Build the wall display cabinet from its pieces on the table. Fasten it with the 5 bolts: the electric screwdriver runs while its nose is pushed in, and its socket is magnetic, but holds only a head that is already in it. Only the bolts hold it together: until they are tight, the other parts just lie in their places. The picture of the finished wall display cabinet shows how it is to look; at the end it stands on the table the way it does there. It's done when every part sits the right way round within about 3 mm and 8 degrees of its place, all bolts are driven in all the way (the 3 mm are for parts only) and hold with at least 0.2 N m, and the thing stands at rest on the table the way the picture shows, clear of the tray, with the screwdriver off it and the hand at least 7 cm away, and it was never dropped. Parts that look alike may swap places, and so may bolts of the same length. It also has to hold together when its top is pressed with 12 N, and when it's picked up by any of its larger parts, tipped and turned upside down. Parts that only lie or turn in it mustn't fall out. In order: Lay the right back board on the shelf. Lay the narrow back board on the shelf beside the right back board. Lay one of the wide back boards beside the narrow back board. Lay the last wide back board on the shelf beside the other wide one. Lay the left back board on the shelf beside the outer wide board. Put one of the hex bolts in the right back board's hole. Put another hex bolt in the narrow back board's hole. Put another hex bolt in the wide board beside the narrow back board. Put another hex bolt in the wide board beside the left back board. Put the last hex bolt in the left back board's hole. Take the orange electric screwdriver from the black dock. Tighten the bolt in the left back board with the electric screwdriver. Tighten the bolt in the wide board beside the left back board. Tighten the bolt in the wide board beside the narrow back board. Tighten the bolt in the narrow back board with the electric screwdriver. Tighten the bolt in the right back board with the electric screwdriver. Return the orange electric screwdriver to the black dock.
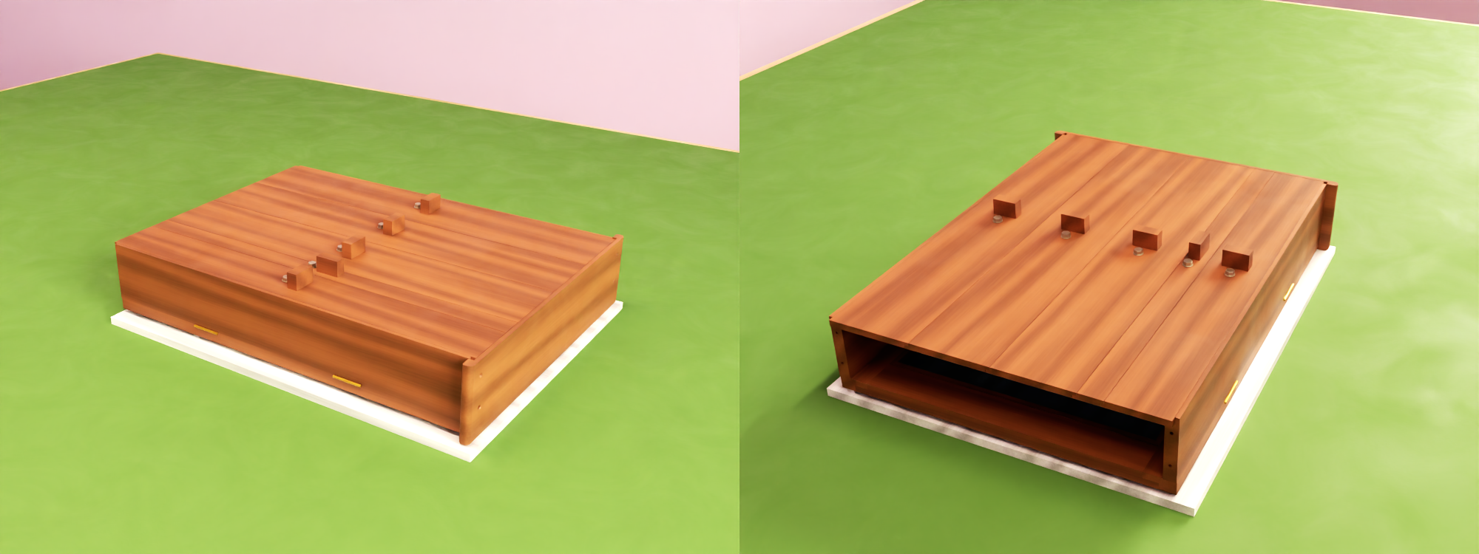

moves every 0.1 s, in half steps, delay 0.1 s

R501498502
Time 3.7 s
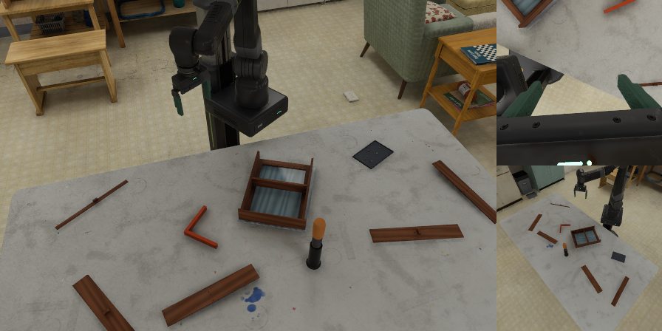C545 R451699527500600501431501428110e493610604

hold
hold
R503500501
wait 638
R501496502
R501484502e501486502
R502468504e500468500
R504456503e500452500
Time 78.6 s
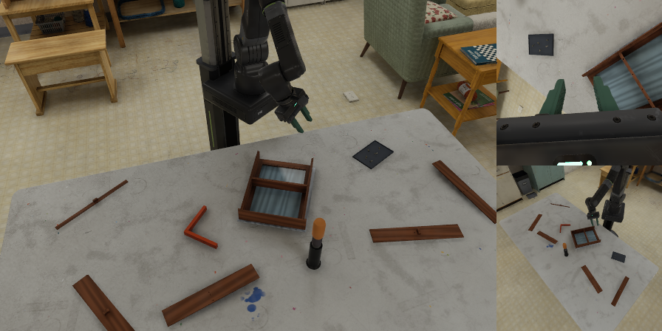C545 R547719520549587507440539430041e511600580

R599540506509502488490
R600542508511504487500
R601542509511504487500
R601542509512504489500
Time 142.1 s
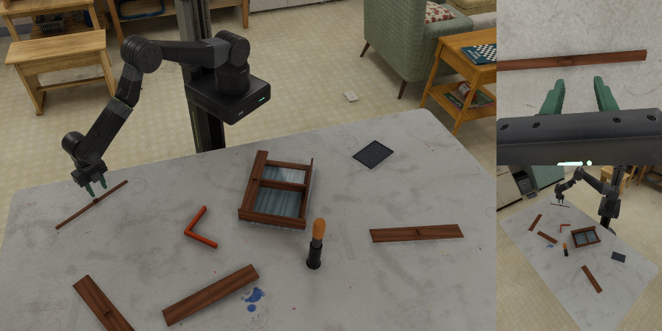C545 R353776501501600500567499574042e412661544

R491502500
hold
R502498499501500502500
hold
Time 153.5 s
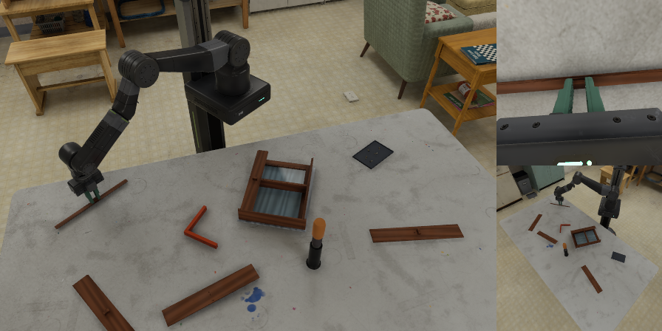C545 R348787501501600500568500573017e408671543

R537446501497478499500
R558454503496462497500
R579464503496446497500
R593472504496436497500
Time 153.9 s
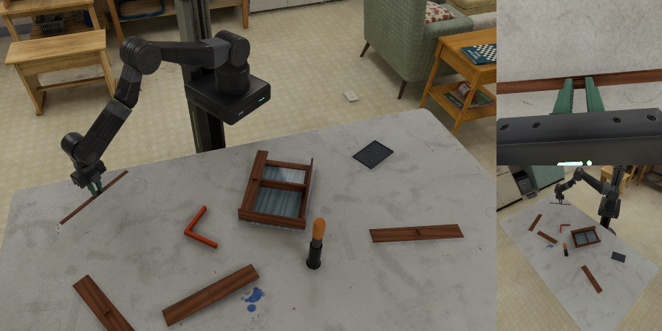C545 R355776501501600498554501584017e413659544

R605478505495432498500
R608478506494430497500
R605478505494430497500
R602480504495432498500
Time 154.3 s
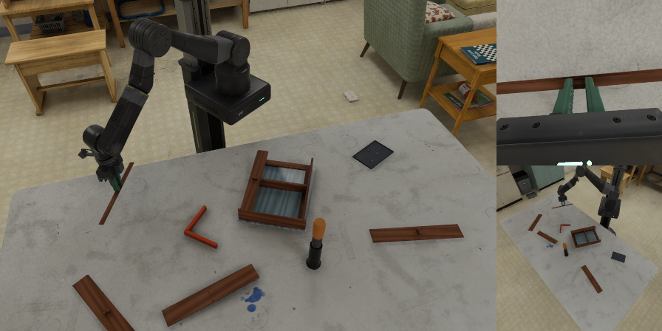C545 R374771502504600496513504599017e424644545

R602484504495434498500
R604484503493432499500
R605484505493430499500
R609484507493430499500
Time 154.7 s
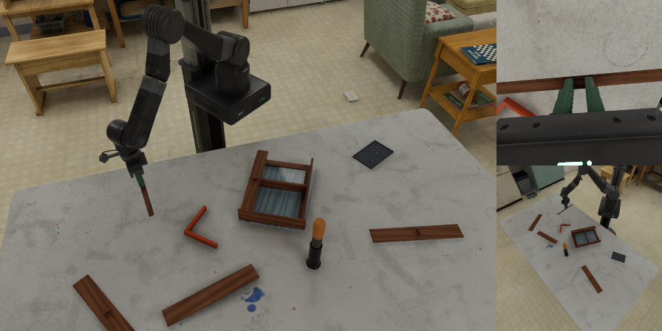C545 R396767502507600494462508592017e436634545

R606486507493432499500
R603488506493434499500
R603490506493434499500
R603490506493432499500
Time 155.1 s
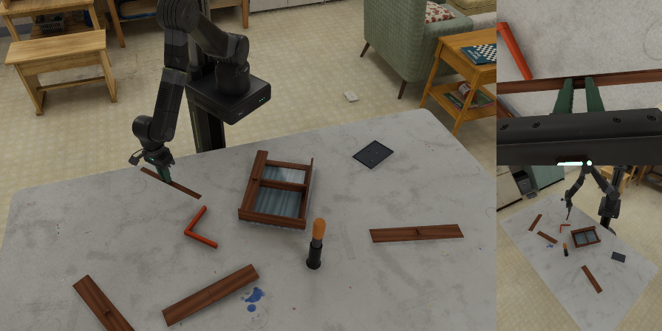C545 R422764504511599493417513555017e449627546

R605490505491432500500
R608492506490432499500
R606492507490432499500
R601494507489434501500
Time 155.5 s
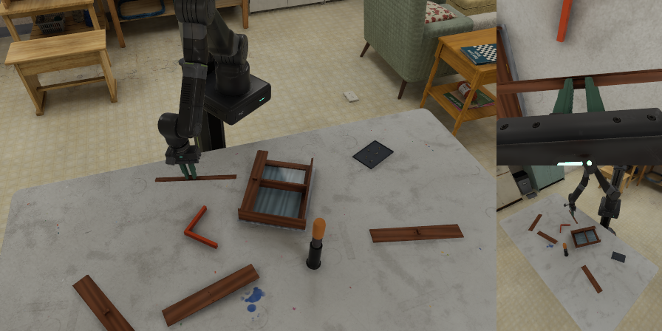C545 R442763504514599493402515512017e462623546

R601496507489434501500
R603496506491434500500
R606496507491434500500
R606498507488432499500
